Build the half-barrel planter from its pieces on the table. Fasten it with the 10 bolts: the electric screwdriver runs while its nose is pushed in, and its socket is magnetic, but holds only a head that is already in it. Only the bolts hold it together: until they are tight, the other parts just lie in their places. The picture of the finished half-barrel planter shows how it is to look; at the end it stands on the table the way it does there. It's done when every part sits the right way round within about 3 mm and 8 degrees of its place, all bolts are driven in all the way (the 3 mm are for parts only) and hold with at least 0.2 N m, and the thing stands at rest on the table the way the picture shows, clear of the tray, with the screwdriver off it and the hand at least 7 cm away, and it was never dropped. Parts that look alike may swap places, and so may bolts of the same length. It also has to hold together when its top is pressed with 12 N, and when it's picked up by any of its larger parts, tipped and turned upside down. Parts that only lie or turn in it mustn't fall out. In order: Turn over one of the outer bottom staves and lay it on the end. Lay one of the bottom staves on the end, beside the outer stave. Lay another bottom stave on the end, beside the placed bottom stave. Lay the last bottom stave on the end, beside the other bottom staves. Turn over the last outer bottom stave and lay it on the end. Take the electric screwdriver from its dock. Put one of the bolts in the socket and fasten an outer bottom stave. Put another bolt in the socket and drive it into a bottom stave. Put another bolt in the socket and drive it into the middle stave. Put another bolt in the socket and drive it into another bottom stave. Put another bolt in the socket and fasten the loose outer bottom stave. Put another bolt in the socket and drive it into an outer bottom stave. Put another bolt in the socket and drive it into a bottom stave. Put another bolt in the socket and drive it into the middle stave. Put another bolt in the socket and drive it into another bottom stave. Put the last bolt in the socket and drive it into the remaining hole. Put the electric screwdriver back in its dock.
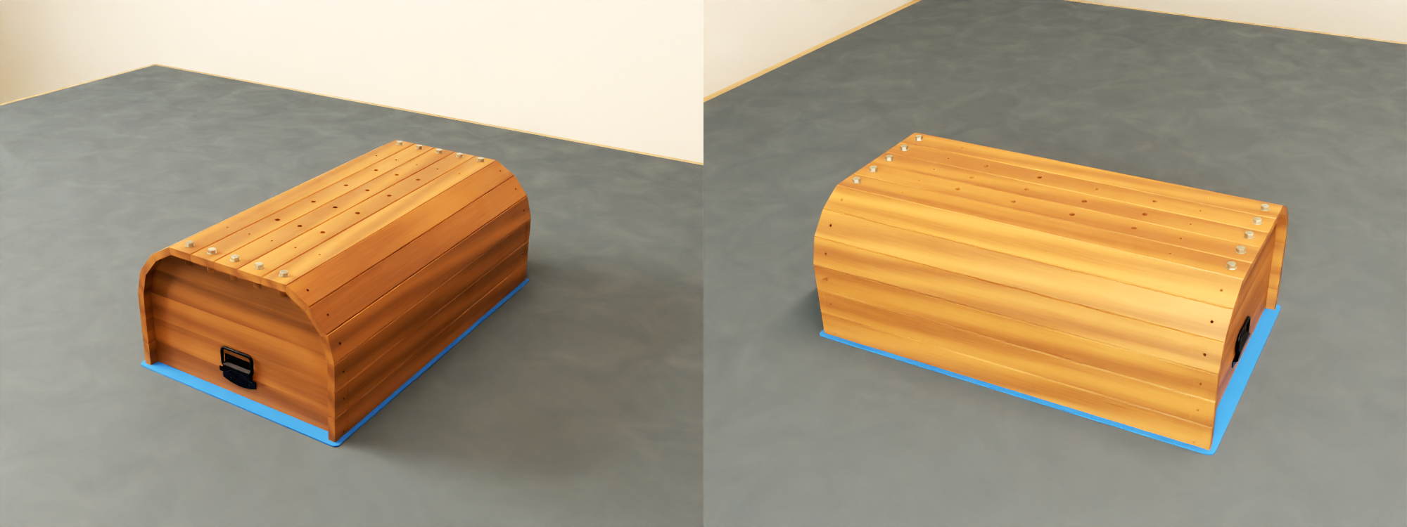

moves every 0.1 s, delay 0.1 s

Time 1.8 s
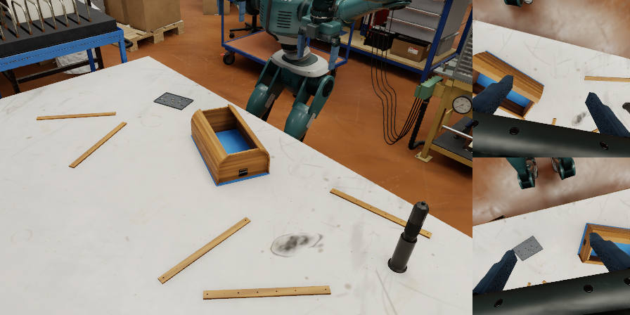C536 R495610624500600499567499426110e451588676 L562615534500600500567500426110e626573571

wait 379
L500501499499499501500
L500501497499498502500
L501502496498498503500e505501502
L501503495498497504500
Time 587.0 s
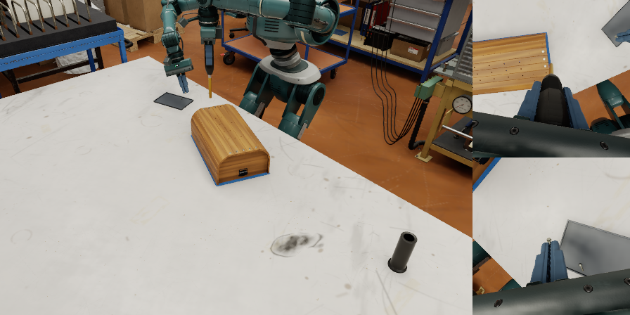C536 R449686617526592470404526497002e427623708 L478632570500600500498500600031e544578539

R502484475469484491500 L461491531500523500500
R504483474467484493500 L466498528500520500500
R505483473465485494500 L472502523500515501500
R506484474466488495500 L482503516500509501500
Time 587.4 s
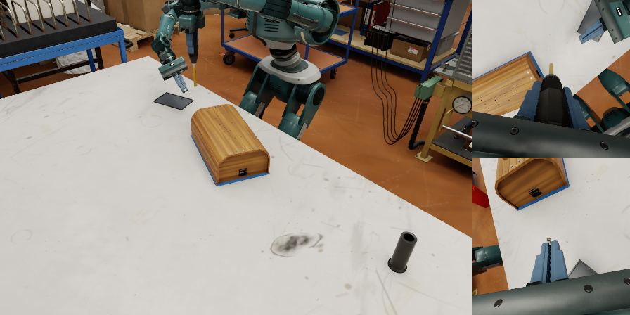C536 R450679605551563442414529457002e430629711 L461627583501600500532500595031e528578550

R505484476468491495500 L489503510500504501500
R505485478473494497500
R506486479478495498500 L499500501
R506489482484497499500
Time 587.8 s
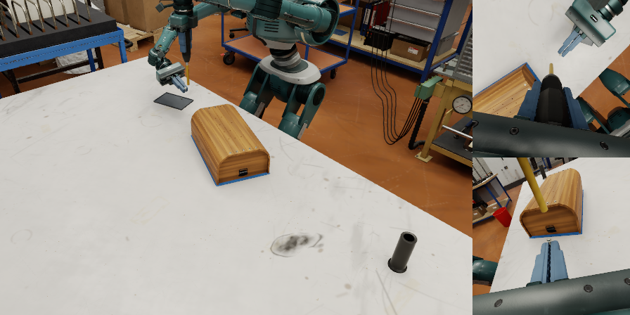C536 R452672595563530428423509437002e434642707 L456628588500600500540500591031e523579554

R506491485490498499500
R504494490
R503496494499500500500 L500499500500501500500
hold
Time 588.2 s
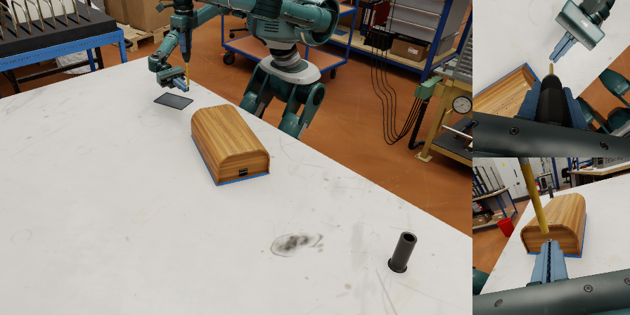C536 R454669589566517426425500433002e436648701 L456628588500600500540500592031e523579554

hold
hold
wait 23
R502499500
R503498500
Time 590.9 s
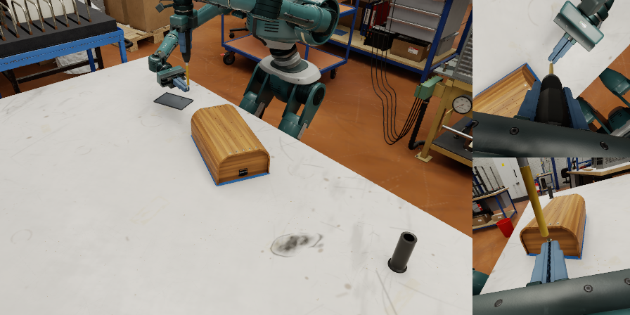C536 R454668588565517426425500434002e436648701 L456628588500600500541500591031e523579554

R504497500
R503496499
R501496499
R500497500
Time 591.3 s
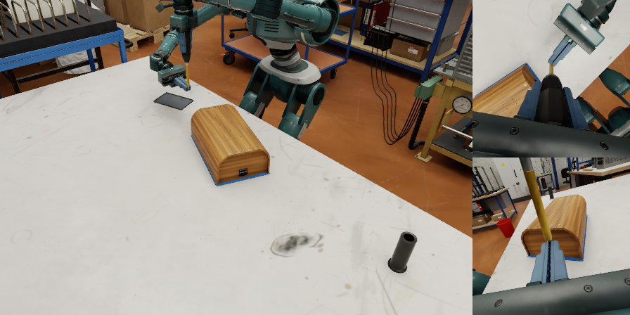C536 R456667588565517426425500434002e436648701 L456628588500600500541500591031e523579554

R499497500
R499497500 L501500500500493500500
L501500500500474500500
R500498500499500499500 L500500500500456499500
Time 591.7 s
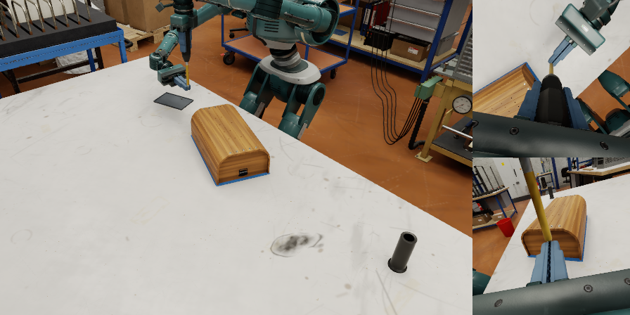C536 R455666588565518426425500434002e436647701 L456628588499600500534501594031e523579554

L500500500500447499500e502489504
L500500500500445500500
L501500500500445500500
L501500501500457499500
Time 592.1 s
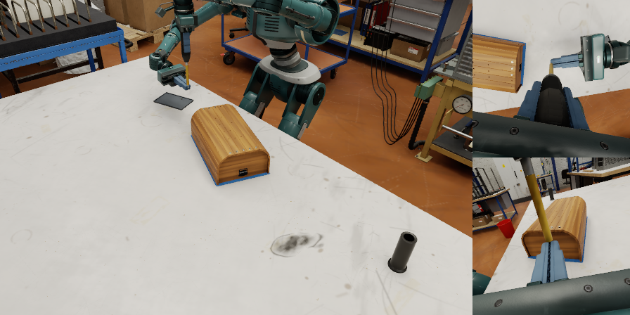C536 R455666588565517426425500434002e436647701 L456628588500600500460500592031e524575555

L500499501500494499500
R500499500500500500490 L500499500500529500500
L501500500501544500500
L501500500501539500500
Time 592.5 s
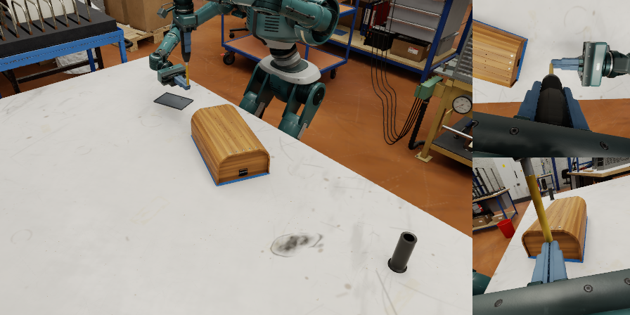C536 R455666588566517426425500434000e436647701 L456628588500600499462501593031e524574556

R500500500 L500500500500522500500
L500499501500508500500
hold
hold
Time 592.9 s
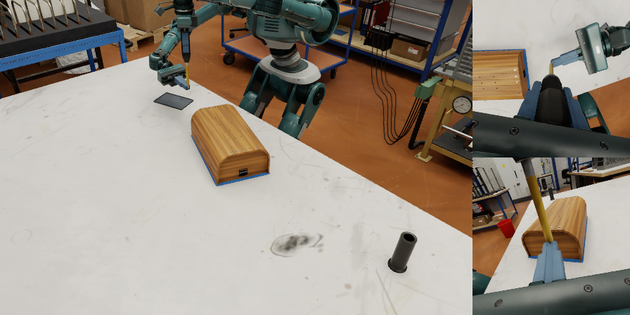C536 R455666588566517426425500433000e436647701 L456628588500600499490501599031e523576555

hold
R500500500 L500499500500500500500
hold
hold
hold
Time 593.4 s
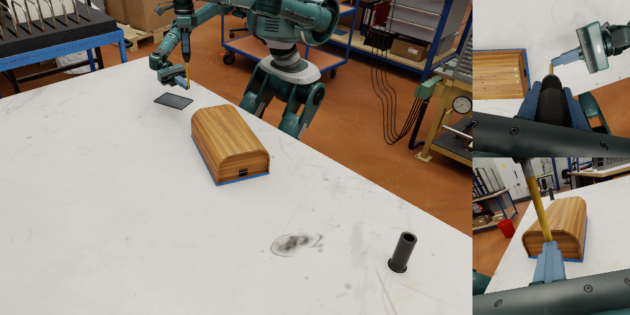C536 R455666588566517426425500433000e436647701 L456628588500600498490502599031e523576555

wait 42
R500500500500500500514
R500500500500500500512
hold
hold
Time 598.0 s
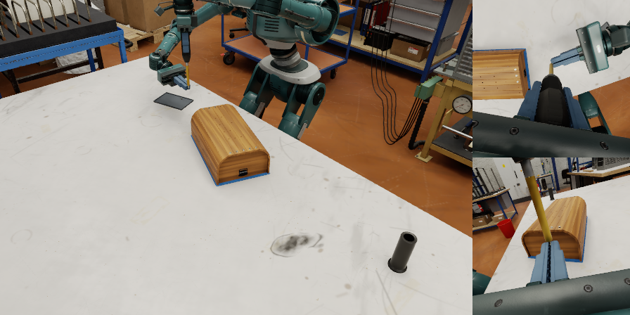C536 R455666588566517426425500434007e436647701 L456628588500600499490501599031e523576555

hold
R500500501
R498500503
R495500507
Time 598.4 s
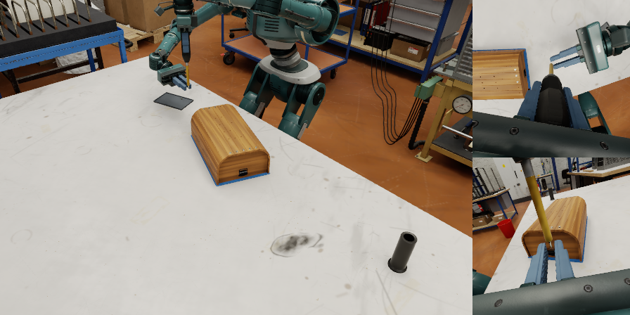C536 R455666588566517426425500433012e436647701 L456628588500600499490501599031e523576555

R492501511501500500505 L502499499
R489502515502500501500 L506499496
R487503518505501503500 L512499492
R488506522511501505500 L520499488
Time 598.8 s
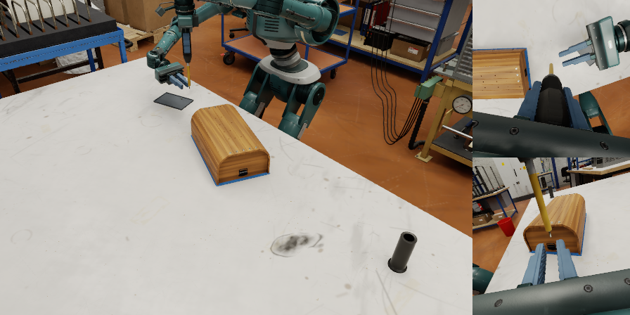C536 R451666593565519427425501434017e436646704 L457628587500600499490501599031e524576554

R488509525518502507500 L528499483
R489512527524504510500 L536499478
R491515528529505513500 L541500474501500500500
R492518529531506514500 L542503474
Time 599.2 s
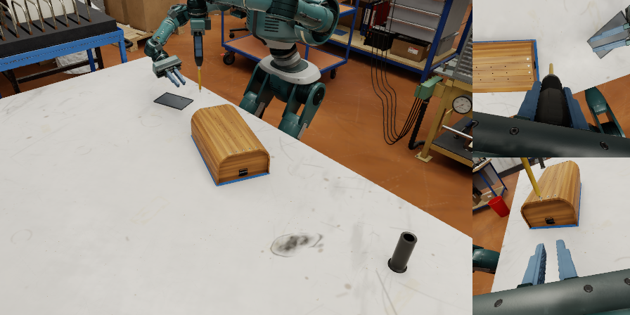C536 R447671604558546433422510438017e433636712 L470628579499600499490501599031e534576545

R493520529532508515500 L539506476
R494521529532509516500 L531510481
R494520528531510518500 L522512486
R494521527530511519500 L513511492
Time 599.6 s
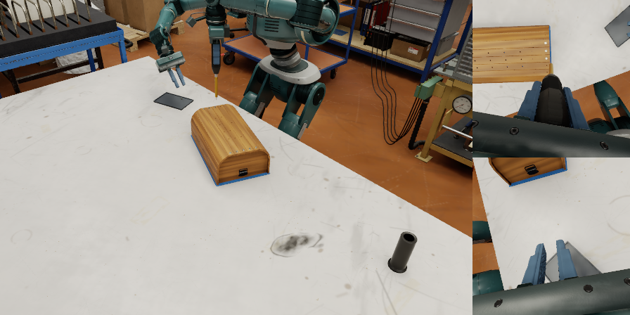C536 R444679616538582458413516454017e429625714 L485632570499600499490500599031e550578535

R495522525528512519500 L506508496
R495523522524511517500 L502506499
R495523517520509515500 L500503500
R496524513514506511500
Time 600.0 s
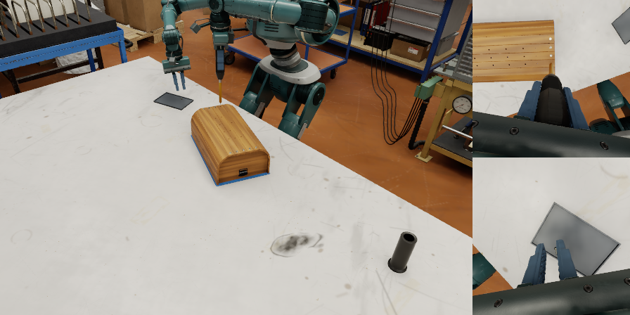C536 R442688626510599489404507473017e427623707 L487635568500600499490500599031e554580533

R498523509509504508500 L500499500
R500520506505502504500
R501515503
R501510501
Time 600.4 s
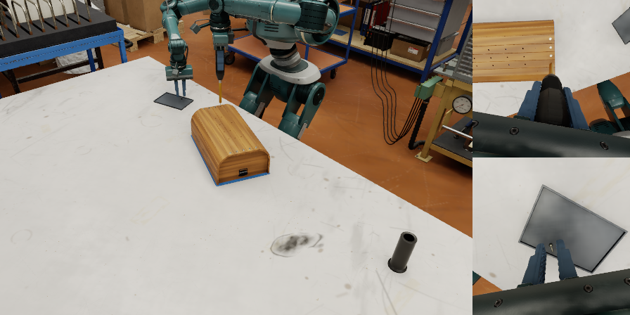C536 R441697629500600501402500479017e427627702 L487635568500600499490501599031e554581533

R501505500
R501502500
hold
hold
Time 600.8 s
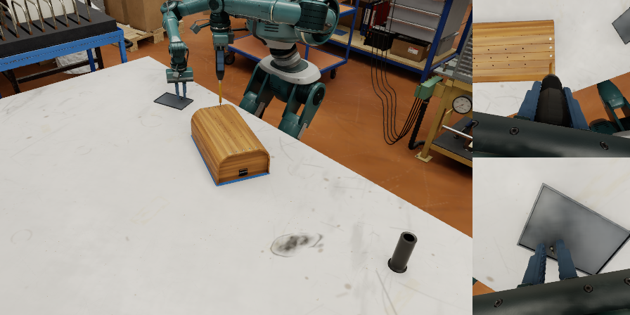C536 R442699629500600500402500479017e427628701 L487635568500600499490500599031e554581533

hold
hold
hold
hold
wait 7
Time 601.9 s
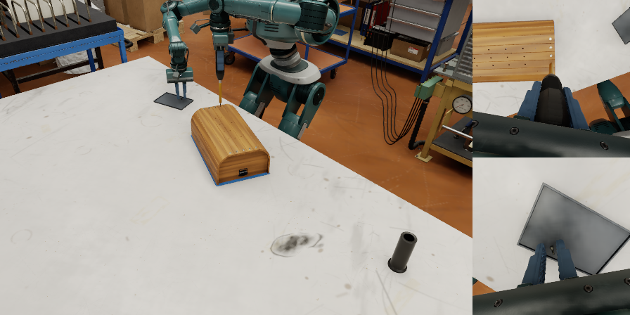C536 R442699630500600500402500478017e427628702 L487635568500600499490501599031e554581533

hold
hold
hold
hold
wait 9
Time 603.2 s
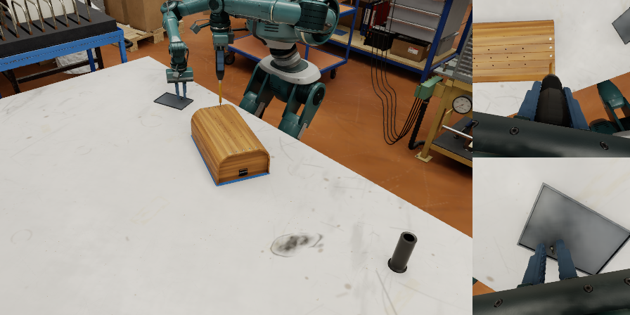C536 R442699629500600500402500478017e427628702 L487635568500600499490501599031e554581533

hold
hold
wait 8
L500500500
L500501500
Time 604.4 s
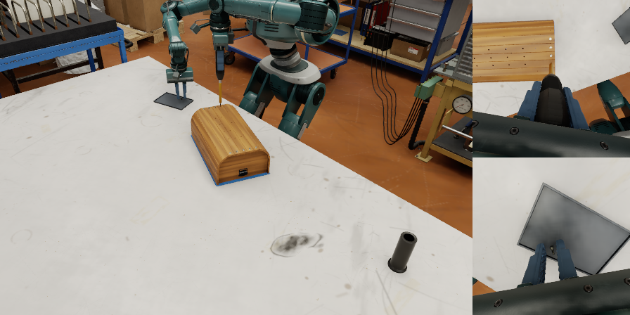C536 R442699629500600500402500478017e427628702 L487635568500600499490501599031e554581533

L500502501
hold
L501501500
L501501500
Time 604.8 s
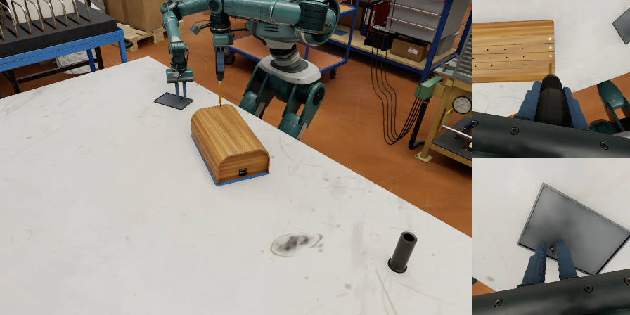C536 R442699629500600500402500478017e427628702 L487636569500600499490500599031e554581533

hold
hold
hold
hold
L500499500
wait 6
L500500500
L500501500
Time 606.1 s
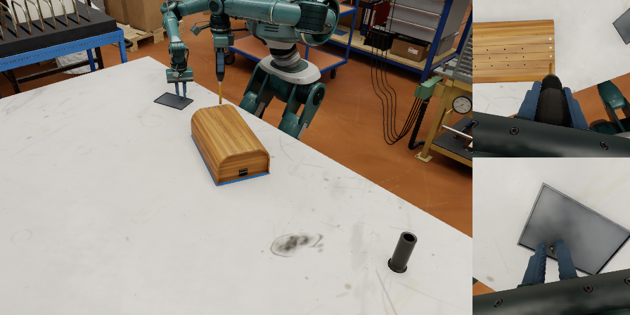C536 R442699629500600500402500478017e427628702 L487637568500600499490500599031e554581533

L500502500
L500502500
L500502500
L500501500
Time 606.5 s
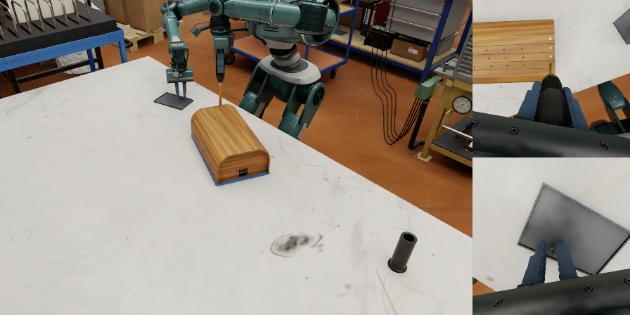C536 R442699629500600500402500478017e427628702 L487638568500600499490501599031e554582533

hold
hold
L500500500
hold
hold
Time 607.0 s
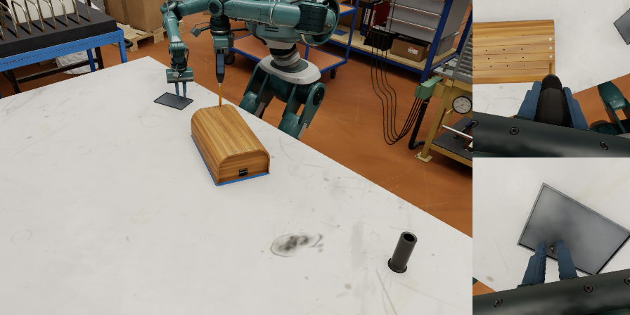C536 R442699630500600500402500478017e427628702 L487638568500600499490501599031e554582533

hold
hold
hold
hold
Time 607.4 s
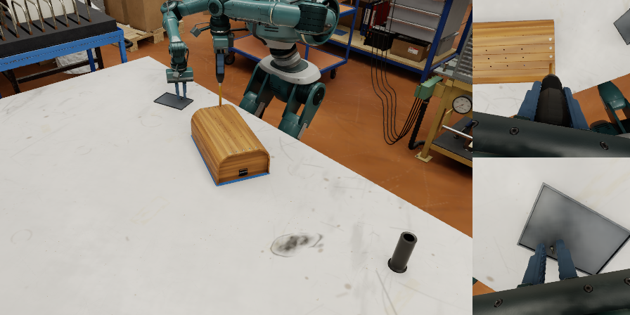C536 R442699630500600500402500478017e427628702 L487638568500600499490501599031e554582533

hold
hold
hold
hold
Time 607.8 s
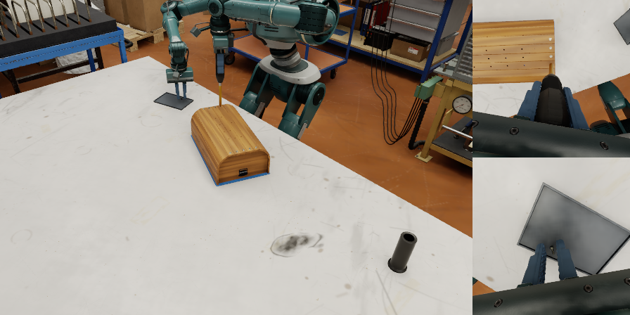C536 R442699630500600500402500478017e427628702 L487638568500600499490501599031e554582533

hold
hold
hold
hold
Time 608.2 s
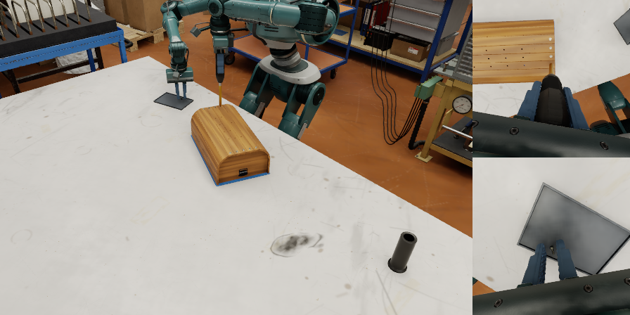C536 R442699630500600500402500478017e427628702 L487638568500600499490501599031e554582533

hold
hold
R500500500500500500496 L500501500
R500501500 L500503500
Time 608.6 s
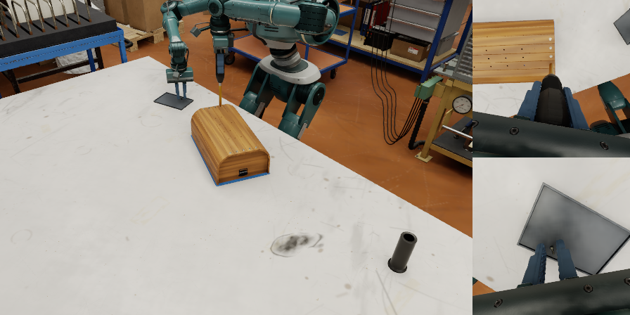C536 R442699630500600500402500478017e427628702 L487638568500600499490501599031e554582533

R500502499500499500497 L500505500
R500503499 L500505500
R500504500500499500500 L500505500
R500505500
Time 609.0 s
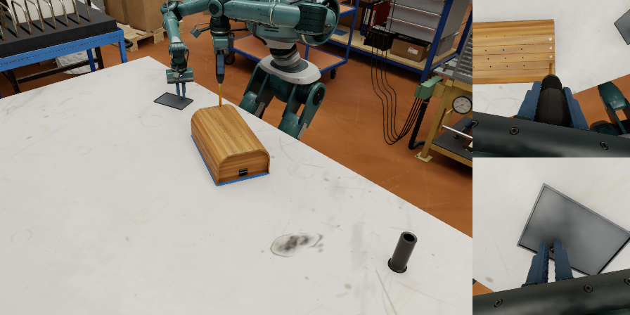C536 R442699629500600500403500478010e427628701 L487639568500600499490501599031e554582533

R500505500
R500503500 L500504500
R500502500
hold
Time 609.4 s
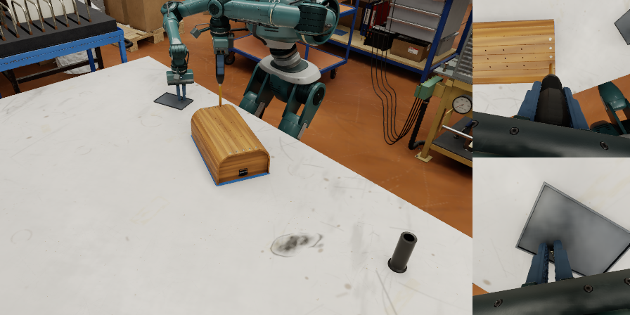C536 R442701629500600500403500477010e427629701 L487639568500600499490501599031e554582533

R500500500500500500497
L500504500
hold
R500500500500500500497
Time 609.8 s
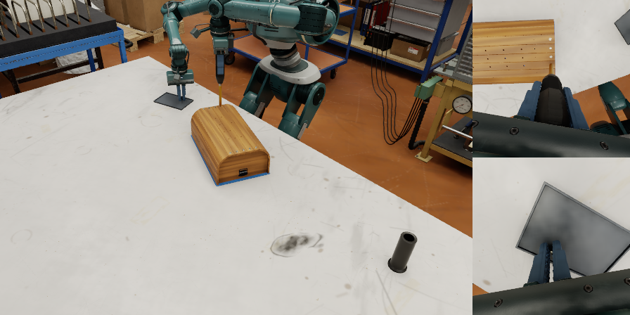C536 R442702630500600500403500477006e427629701 L487639568500600499490501599031e553582533

hold
hold
hold
hold
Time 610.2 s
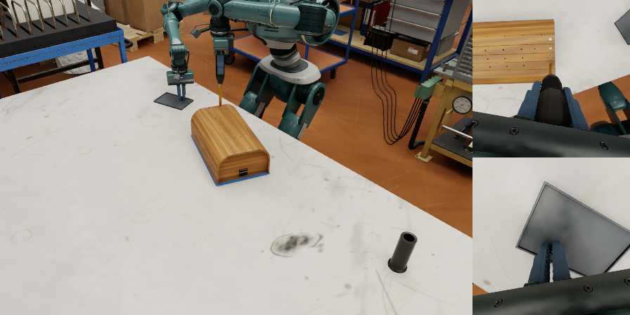C536 R442702630500600500403500477006e427629701 L487639568500600499490501599031e553582533

L500504500
hold
hold
L501504500
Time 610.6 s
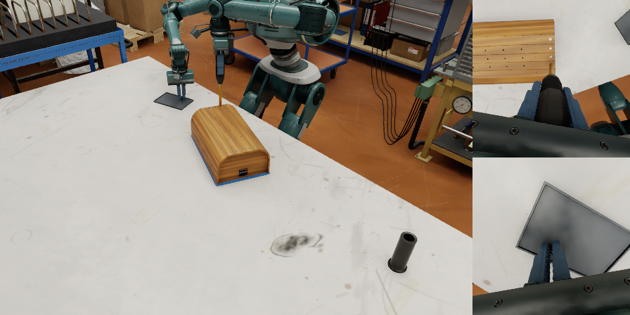C536 R442701630500600500403500477006e427629701 L487639568500600499490501599031e553582533

R500500499 Le501498500
R500500498 L500504500
R500500495
R501500492
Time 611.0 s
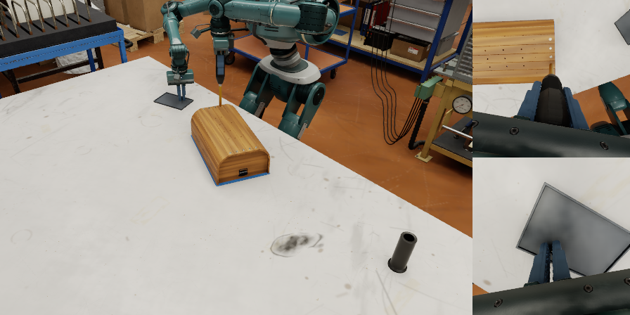C536 R442701629500600500403500477006e427629701 L487639568499600499490501599031e554581533

R502500490
R502500491
R501501495
R500501498 L500504500
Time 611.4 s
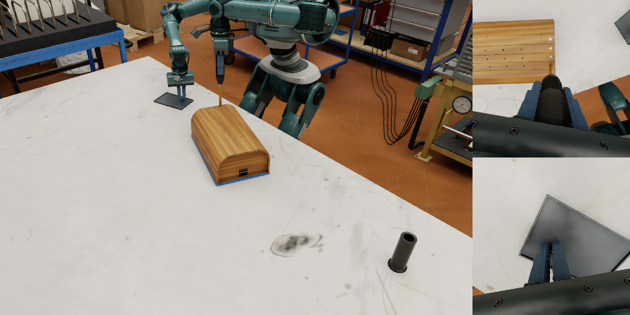C536 R443701626500600500403500477006e427630698 L487640568500600499490501599031e553582533

R500501500500500500506
hold
hold
hold
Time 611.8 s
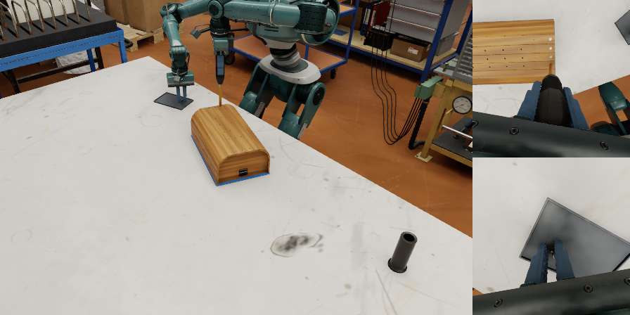C536 R443702625500600500403500477012e427630697 L487640568500600499490501599031e553582533

hold
hold
L500504500
hold
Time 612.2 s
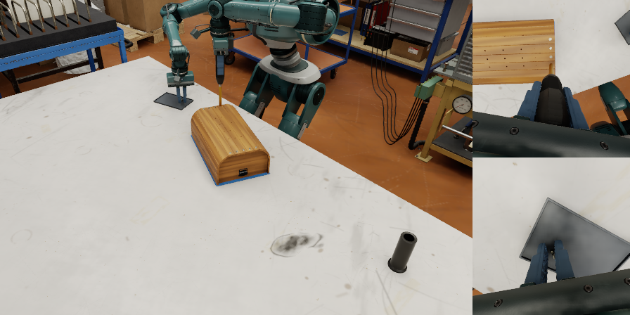C536 R443702625500600500403500477012e427630697 L487640568500600499490501599031e553582533

R500499500
R500496500
R498494502500500500497
R497494506500501500500
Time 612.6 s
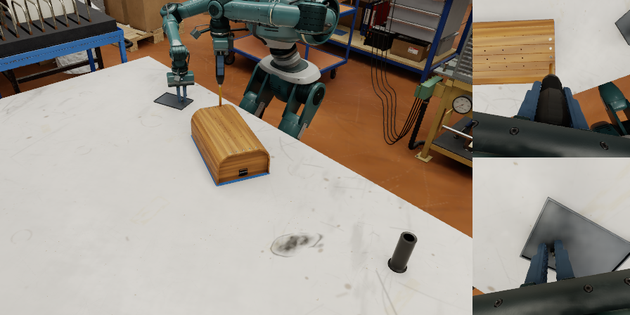C536 R443701625500600500403500477012e427630697 L487640568500600499490501599031e553582533

R497496509
R498498510500501500500 L500504500
R498500508500501500500
hold
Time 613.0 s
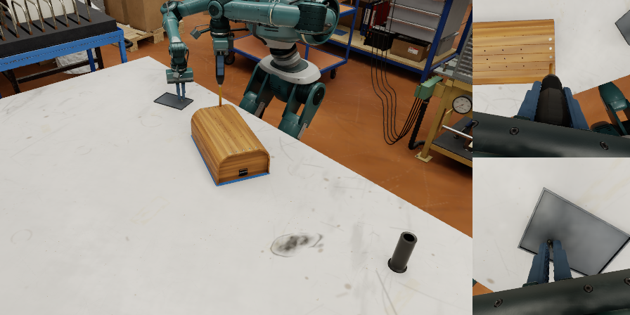C536 R442699628500600500402500478008e427628701 L487640568500600499490501599031e553582533

L501504499
R500500500
hold
L500503500
